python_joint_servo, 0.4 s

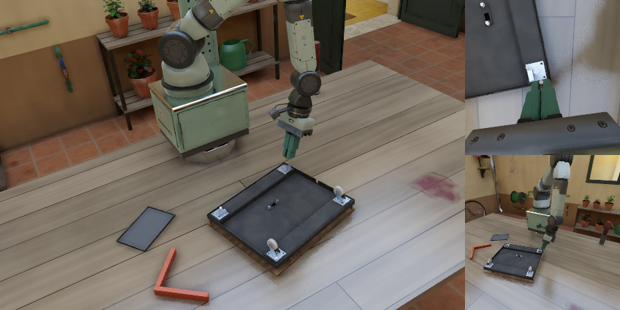R joints -49 46 -9 127 -28 19 -32, 290 144 79, 6 -30 -95, -98 -20 0, 6. Camera 1191 -469 869, -73 35 -58, 48 87 -9
arm.servo_j([-0.851, 0.809, -0.157, 2.209, -0.480, 0.334, -0.565])
arm.gripper.move(0.006)

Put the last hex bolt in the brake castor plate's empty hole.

arm.servo_j([-0.894, 0.850, -0.184, 2.210, -0.505, 0.291, -0.546])
arm.gripper.move(0.000)
